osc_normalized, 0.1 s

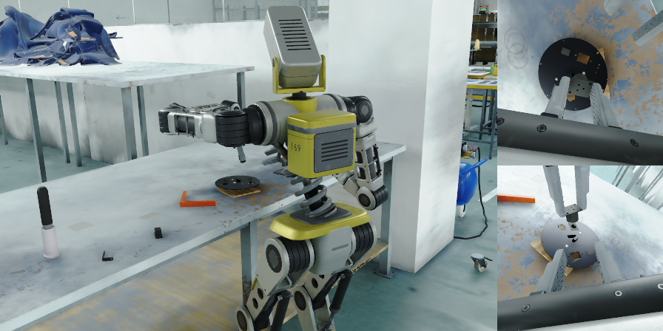R 428 -125 149, 82 42 -39, 57 -62 53, 41. L 496 -51 156, 21 -32 -92, -88 35 -32, 30. Base. Camera -1167 861 649, 84 -47 -27, -50 -87 -3

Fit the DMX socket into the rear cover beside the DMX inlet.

[-0.008, -0.036, -0.001, -0.105, 0.159, 0.071, 0.26, 0.050, 0.032, -0.045, -0.017, 0.110, 0.242, 1.00, 0.000, 0.000, 0.000]
